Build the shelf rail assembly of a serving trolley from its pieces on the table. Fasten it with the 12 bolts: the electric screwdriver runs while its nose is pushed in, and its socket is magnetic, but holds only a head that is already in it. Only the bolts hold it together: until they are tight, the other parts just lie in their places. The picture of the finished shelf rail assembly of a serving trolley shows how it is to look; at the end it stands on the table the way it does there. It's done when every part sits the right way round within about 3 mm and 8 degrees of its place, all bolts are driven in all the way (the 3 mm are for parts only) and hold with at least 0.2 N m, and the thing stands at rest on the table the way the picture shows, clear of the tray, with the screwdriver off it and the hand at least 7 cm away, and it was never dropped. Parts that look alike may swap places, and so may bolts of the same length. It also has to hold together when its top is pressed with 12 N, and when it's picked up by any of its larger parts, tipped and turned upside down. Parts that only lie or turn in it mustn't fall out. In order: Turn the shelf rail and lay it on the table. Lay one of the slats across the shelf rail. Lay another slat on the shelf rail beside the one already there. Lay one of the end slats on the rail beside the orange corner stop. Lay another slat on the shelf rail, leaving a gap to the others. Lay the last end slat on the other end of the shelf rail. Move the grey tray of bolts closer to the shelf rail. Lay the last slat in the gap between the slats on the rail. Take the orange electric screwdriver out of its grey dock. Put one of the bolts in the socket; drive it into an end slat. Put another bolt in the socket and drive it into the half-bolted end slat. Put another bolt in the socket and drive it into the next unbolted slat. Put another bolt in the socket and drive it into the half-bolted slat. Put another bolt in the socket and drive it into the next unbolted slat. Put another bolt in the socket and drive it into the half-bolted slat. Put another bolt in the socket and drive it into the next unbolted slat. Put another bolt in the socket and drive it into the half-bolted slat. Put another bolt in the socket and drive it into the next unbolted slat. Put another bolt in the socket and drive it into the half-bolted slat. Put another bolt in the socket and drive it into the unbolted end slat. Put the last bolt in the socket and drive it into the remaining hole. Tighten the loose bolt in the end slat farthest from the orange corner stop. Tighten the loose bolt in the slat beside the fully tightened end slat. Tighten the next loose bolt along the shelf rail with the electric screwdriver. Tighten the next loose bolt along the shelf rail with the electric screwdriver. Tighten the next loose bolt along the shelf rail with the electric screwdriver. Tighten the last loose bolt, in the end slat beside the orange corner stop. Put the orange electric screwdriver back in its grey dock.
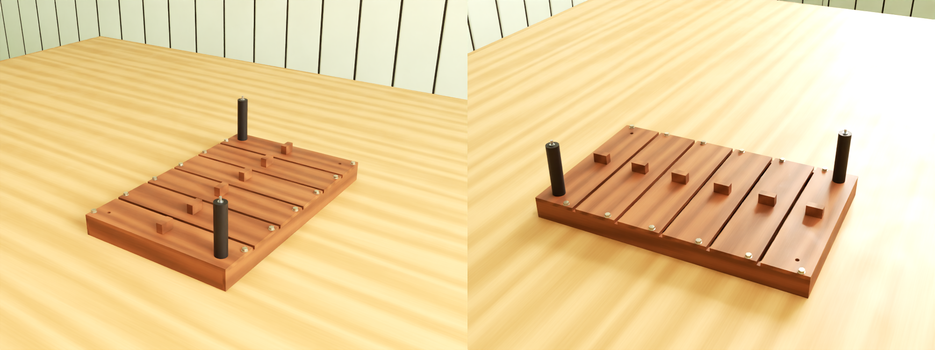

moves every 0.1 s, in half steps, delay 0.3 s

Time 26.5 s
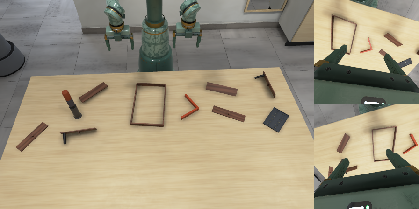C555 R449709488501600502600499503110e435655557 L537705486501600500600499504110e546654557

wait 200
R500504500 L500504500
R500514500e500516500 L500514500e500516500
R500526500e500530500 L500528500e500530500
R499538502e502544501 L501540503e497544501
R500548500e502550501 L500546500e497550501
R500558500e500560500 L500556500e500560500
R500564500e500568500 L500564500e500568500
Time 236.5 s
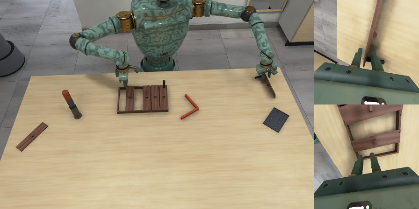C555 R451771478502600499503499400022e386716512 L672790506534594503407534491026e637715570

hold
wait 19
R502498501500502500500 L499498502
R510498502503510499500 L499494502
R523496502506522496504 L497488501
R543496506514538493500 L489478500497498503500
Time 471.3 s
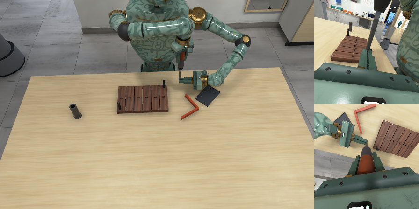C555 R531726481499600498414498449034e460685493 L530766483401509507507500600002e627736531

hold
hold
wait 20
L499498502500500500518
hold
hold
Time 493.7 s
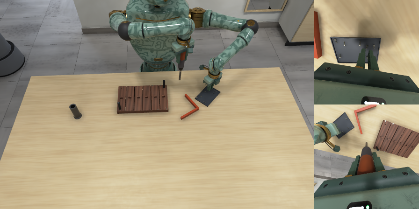C555 R532726481499600498414498449034e460685493 L582791486500600501579499561009e629710531

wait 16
L499502502
L499506502
L500512500
L500516500
L498518499
L500516500
L500510500
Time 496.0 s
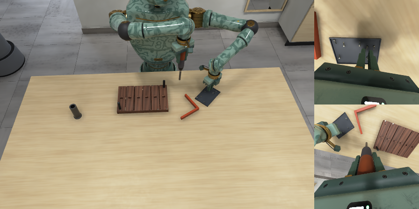C555 R532726481500600498414498449034e460685493 L582792486501600501579499561009e629711530

L500506500
L500504500
hold
hold
L499500502500500500491
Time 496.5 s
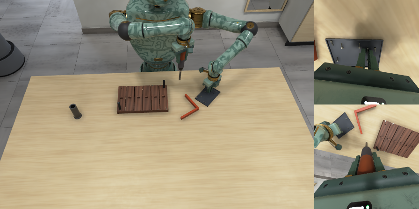C555 R532726481500600498414498449034e460685493 L582796485501600501579499561009e629712529

hold
hold
hold
hold
hold
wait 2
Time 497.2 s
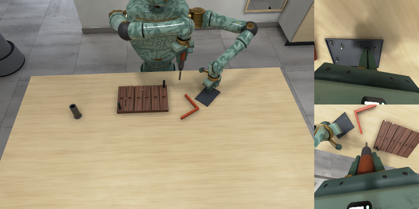C555 R532726481500600498414498449034e460685493 L582796485501600501579499561001e628712529

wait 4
L499496502
L499490502
L496482500500498504500
L488474502502494512500
L477472499504486523500
L462474498505478536500
L454480497508474546500
L450482495510472551500
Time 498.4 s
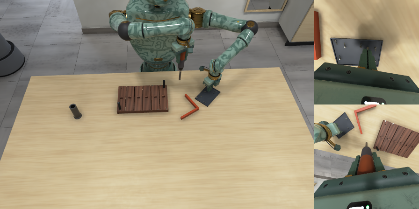C555 R532726481500600498414498449034e460685493 L580792485495600502577503563001e629712531

L446478496515470555500
L446474496518470557500
L444472495522470558500
L443472497524472559500
L444472495526476560500
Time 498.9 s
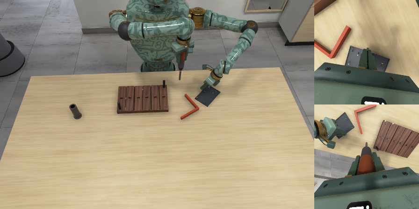C555 R532726481500600498414498449034e460685493 L567787485452588505553524582001e632716536

L446470494528478559500
L448470495532480560500e490528481
L450472495535484559500
L454474497531488553500
L455476499526492543500
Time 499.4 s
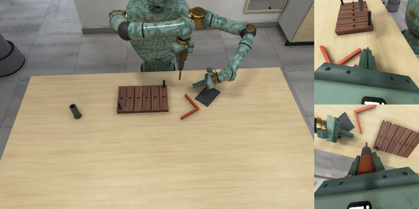C555 R532726481500600498414498449034e460685493 L552779483414550507520520596001e631722536

L454480501520494531500
L454484501513496520500
L455490504506498511500
L458492503502500505500
L466494504
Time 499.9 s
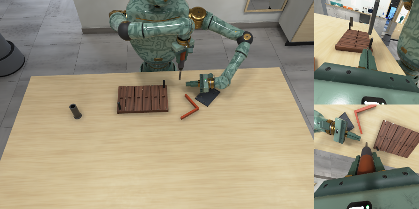C555 R532726481500600498414498449034e460685493 L539773483401512507507501600001e628730531

L477496504
L488496504
hold
hold
hold
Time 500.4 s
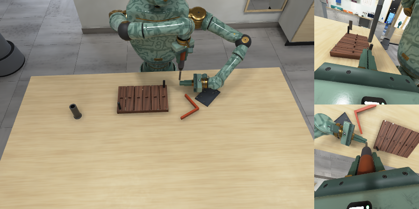C555 R532726481500600498414498449034e460685493 L531772483401508507507499600001e626733527

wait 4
L499500502500500500509
L499496502
L499492502
L499486502
L499484504
L499484504498500499509
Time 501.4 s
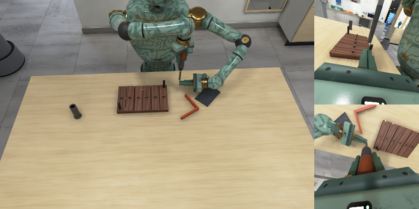C555 R532726481500600498414498449034e460685493 L530771483401508507507499600002e626733527

L499484502
L500486500500500500500
L500488500
L500486500e501490496
R499500502 L499484502
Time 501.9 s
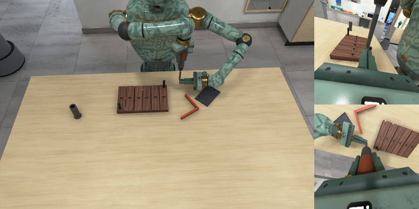C555 R532726481500600498414498449034e460685493 L530768484401509507507500600002e626731528

L497486501
L497486501
L497488501
hold
L497496501
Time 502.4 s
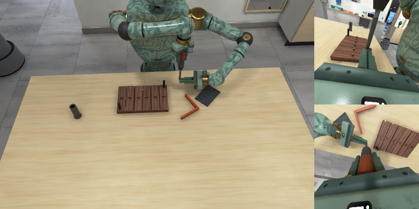C555 R532726481499600498414498449034e460684493 L530766484401509507507500600002e627730528

L497502501
L497504501
R499496502500500500500 L499496502500500500500
hold
R499496502
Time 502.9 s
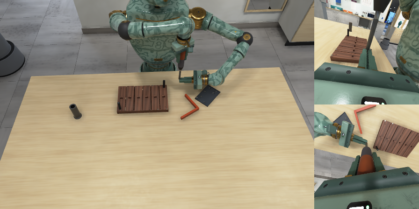C555 R532726481499600498414498449034e460684493 L530765483401509507507500600003e627730528

hold
hold
hold
hold
L502500501
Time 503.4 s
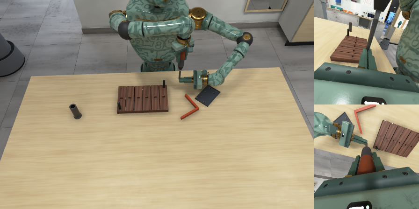C555 R532725481499600498414498449034e460684493 L530765484401509507507500600002e627729528

L500502500
L500504500
L498504499
hold
hold
hold
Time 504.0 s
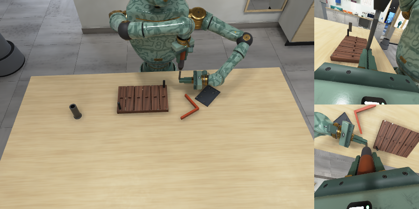C555 R532726481499600498414498449034e460684493 L530766483401509507507500600002e627730528

hold
hold
hold
hold
hold
hold
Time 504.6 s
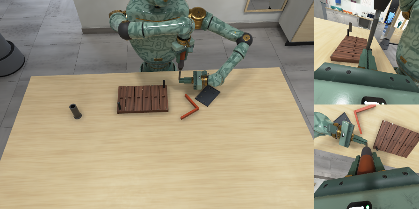C555 R532726481499600497414498449034e460684493 L530766483401509508508500600002e627730528

hold
hold
hold
hold
hold
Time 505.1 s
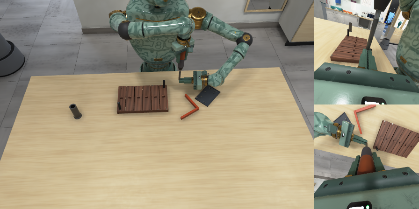C555 R532726481499600497414498449034e460684493 L530766483401509507508500600002e627730528

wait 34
L499502502501500498518
hold
L499500502
hold
hold
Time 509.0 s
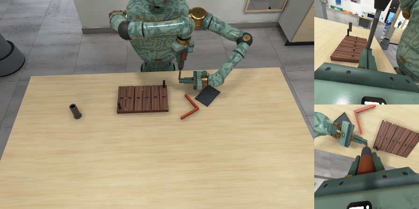C555 R532726481499600497414498449034e460684493 L530766483401509507507500600002e627730528

hold
R499496502
R499492502
R496490499
R490490492
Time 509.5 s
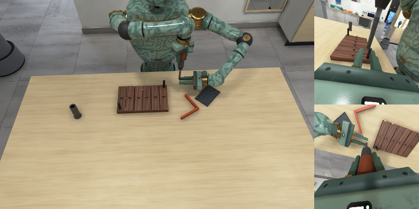C555 R532725481499600498414498449034e460684493 L530766483401510507507499600020e627730528

R475494482 L498500499498500499500
R453506471 L491504494498500495500
R436518460 L479508483499500487500
R424528448 L462516470499500476500
R417532439 L448526458498500467500
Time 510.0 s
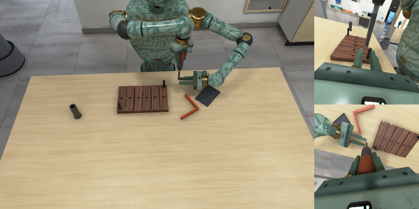C555 R529724478499600498414498449034e458683493 L530766483401510507507500600020e627730528

R410532434 L437532453498500461500
R411530432 L434536450497498458500e437450415
R414530436 L432538449497498458500
R420532441 L439540452496498460500
R426532447 L453538462497500469500
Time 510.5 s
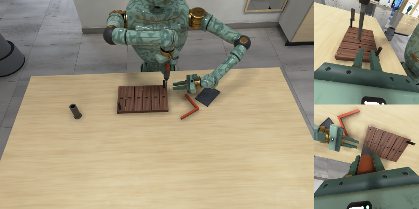C555 R509732464499600498414498449034e440688488 L519772475406532508508499600020e619726515

R438530456 L467534474497500480500
R456528470 L478530489
R474524483 L488524497499498497500
R491516494 L495516502
R498508499 L497508501
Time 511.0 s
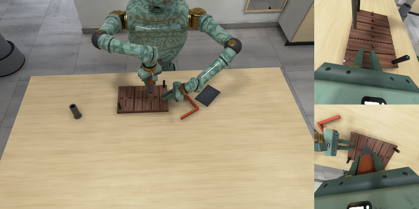C555 R489741449499600498414498449034e426693487 L505782464419559507508499600020e600716497

R501502503
hold
hold
hold
hold
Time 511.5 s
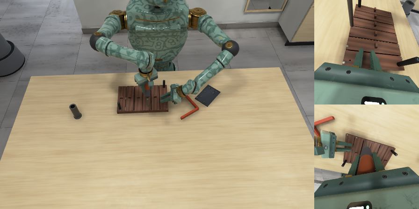C555 R485746446499600498414498449034e424696487 L503786463420560506507499600020e597718496

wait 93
L502494501
L504490501500500496497
L513486510499500487509
L525486518498500478497
L535488531498500467500
L547494540498502456497
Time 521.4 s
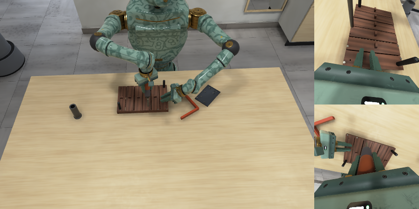C555 R485746446499600498414498449034e424696487 L503785463421561506507499600017e597717496

L561498548498500445500
L572500552498500439497e431374516
L575498549497500437500e441404520
L571496543498500439497e453436516
L563498536498500445500e457456511
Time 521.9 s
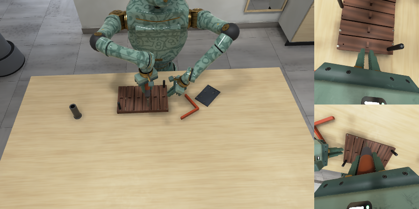C555 R485746446499600498414498449034e424696487 L516784472449586504506499600009e591691497

L553498529497500454506e459468505
Re498506499 L538498524499500465500e469482503
L524498516500500478500
L512502509500500489500
hold
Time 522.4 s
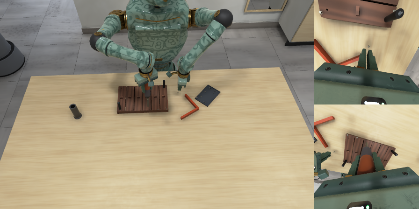C555 R485746446499600498414498449034e424696487 L532783482493600501506499600008e579674501

L500498504
hold
hold
hold
hold
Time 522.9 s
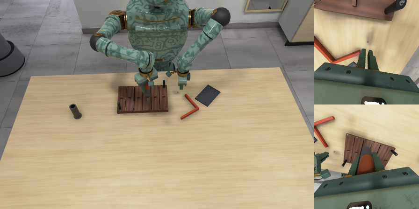C555 R485746447499600498414498449034e424697486 L534783483500600501506499600008e576673502

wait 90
L500500500500500500497
L502504501e506508496
L502510501
L502518501e504518489
L500526500
L500528500e503526486
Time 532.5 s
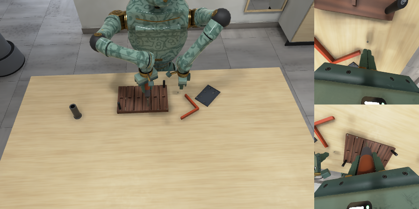C555 R485746446499600498414498449034e424697486 L534784483500600501506499600000e576673501

L501526503
L501522503e506522490
L502518501
L502518501e506520490
L500516500
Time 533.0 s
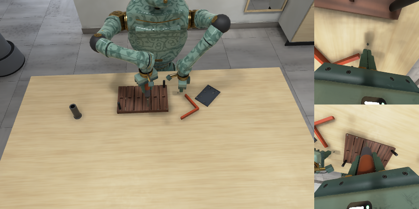C555 R485746446499600498414498449034e423698486 L535791483500600501506499600000e577679498

L498510499e509518493
L497506501
L496500500e512512498
L493500502
L491498501e510512497
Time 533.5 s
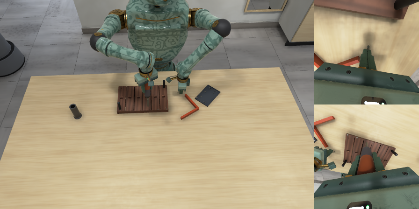C555 R485746446499600498414498449034e424697487 L535795483500600501505499600000e578684495

L493496502
L494498504e510512497
R499498502 L495498502500502500509
L496492500e513508501
L497486501
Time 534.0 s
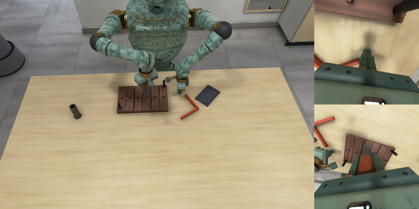C555 R485746447499600498414498449034e424697486 L533795483500600501506499600000e580687495

L501484503e517504505
L502484501
L502488501e517506505
Re501496503 L502490501
Le508506501
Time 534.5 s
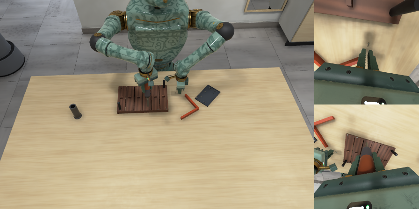C555 R485746447499600498414498449034e423697486 L532793483500600501506499600008e583689495

hold
hold
hold
hold
L499498504
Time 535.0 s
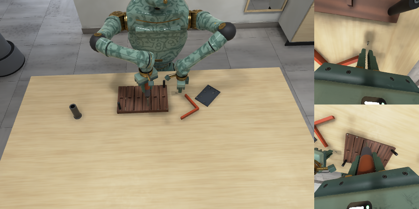C555 R485746447499600498414498449034e423698486 L533791483500600501506499600008e586690496

hold
hold
hold
hold
hold
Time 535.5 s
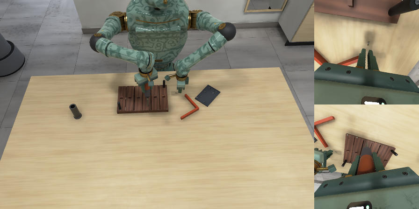C555 R485746446499600498414498449034e423697486 L533791483500600501506499600008e586690496

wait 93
R500492506 L497498501
R501486513 L493498502e501508498
R502474527e491488505 L488498502500502500500
R502462544 L488498502e502514494
R504440560 L488494502498502499500
R502442572 L496502505500502500500
R502432572
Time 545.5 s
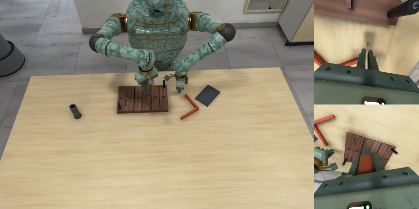C555 R485745449499600498414498449034e422697486 L531792483500600502507498600008e585691495

R499428579
R499430579
R501440574
R502454559
R502468538
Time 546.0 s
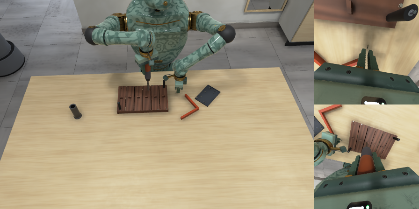C555 R486728467499600497414498449034e418688491 L530791483500600501508499600008e585692495

R503480520
hold
hold
R499496502
hold
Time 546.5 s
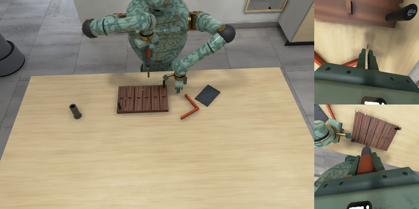C555 R486718479499600498414498449034e417682494 L530791483500600501508499600008e585692495

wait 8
L499500502
L499506502e505512498
L499512504
L499518504e507524494
L499522504
L500516500
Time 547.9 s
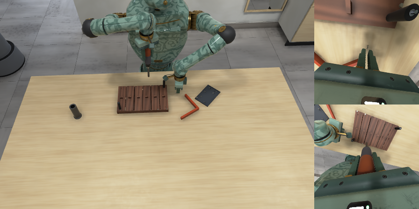C555 R486718479499600498414498449034e417681495 L530792483500600501508499600008e586693494

L501510503
L501504503
L501504503
Le507512498
L499500502
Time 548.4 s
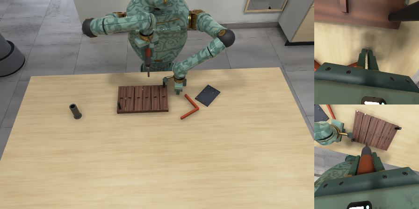C555 R486718480499600498414498449034e417681495 L530797484500600501508499600008e586698493

hold
L499500502500500500492
hold
hold
hold
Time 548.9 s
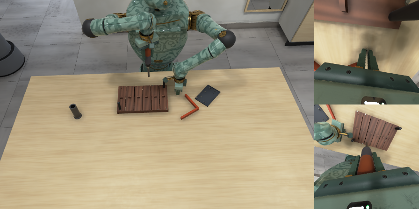C555 R487718479499600498414498449034e417681495 L530797484500600501508499600007e587699493

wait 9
R504498501 L500498500
R512498503 L500494500
R523498502 L499488502499500504500
R535500503 L501480503499500508500
R549500502 L503474503500500517500
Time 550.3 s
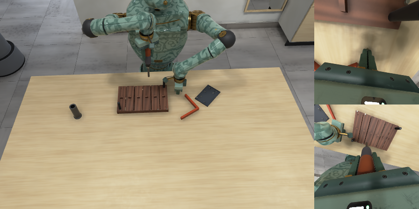C555 R487718479499600498414498449034e417681495 L530797484500600501508499600001e587699493

R561500503 L504472501502500529500
R567500505 L506474500503498542500
R566502507 L509476499505498553500
R564502508 L511476500504500560500
R564498506 L513476501504500562500
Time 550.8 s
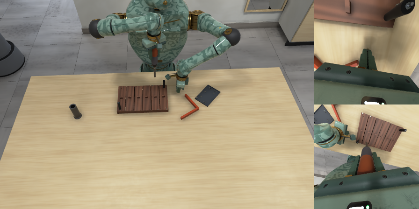C555 R497719480499600498414498449034e427681493 L530792484488599501508500600001e596699497

R566496507 L513476501504500560500
R571498506 L515474500504498560500
R569502504 L516472498504498560500
R563502503 L516470498504500562500
R553504502 L515466500503500563500
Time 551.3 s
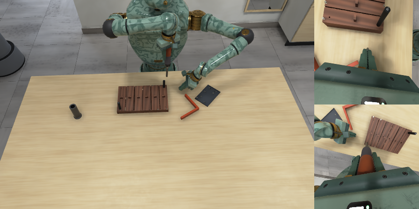C555 R515719481499600498414498449034e444680492 L533786483440580505508500600001e621715516

R540510501 L517466500504500562500
R526516500 L513468501503500557500
R509520499 L503470499504500551500
R500518500 L489476500504500538500
R498512499 L475482503501500524500
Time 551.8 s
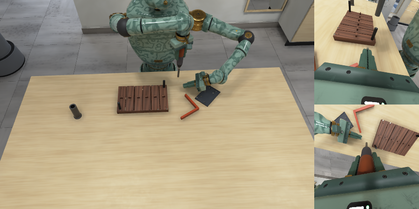C555 R531721481499600498414498449034e460681495 L538778483408537507507500600001e629730531

R498506499 L466490504501500513500e491510484
L462494502
L467494502
L478494502
L488496504
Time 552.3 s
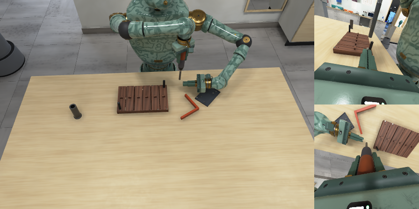C555 R532726480499600498414498449034e461684494 L535772483401509507507500600001e628736530

L495498502
hold
hold
hold
hold
